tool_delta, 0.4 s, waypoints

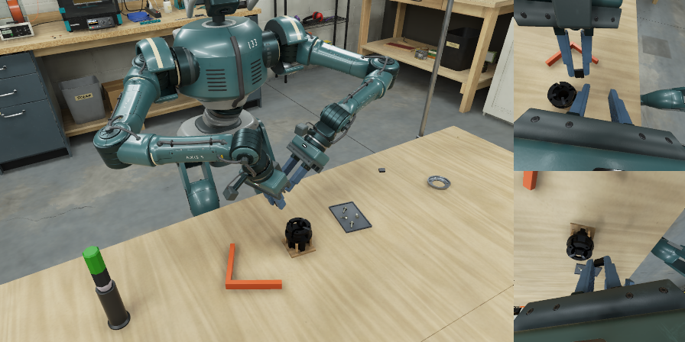R 22 584 727, 30 92 26, -73 4 69, 18. L 45 572 791, -64 69 -33, -43 3 90, 35. Base. Camera 721, -3 56 83, 100 5 0

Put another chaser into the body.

R496473534488517480491 L416517441497478513497 B500500500
